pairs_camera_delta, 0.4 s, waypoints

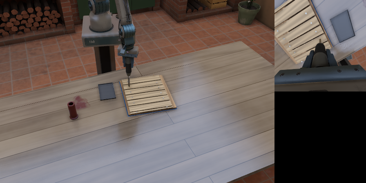R -51 -155 1547, 0 75 67, -98 -12 14, 34. Base. Camera 1097, 0 -75 -66

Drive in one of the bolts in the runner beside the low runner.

position x=+1 y=+4 z=+5 rotation rx=-0.4 ry=+0.1 rz=-0.1 grip=-9 | base forward=+0 left=+0 turn_left=+0.0
